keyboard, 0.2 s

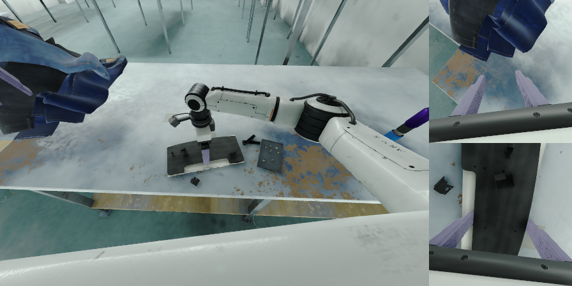R -45 507 338, 0 100 0, -20 0 98, 115. L -634 272 381, -31 88 35, 74 -1 67, 66. Base. Head -6 54. Camera 529, 0 81 59, 100 0 0

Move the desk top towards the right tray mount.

R> z13
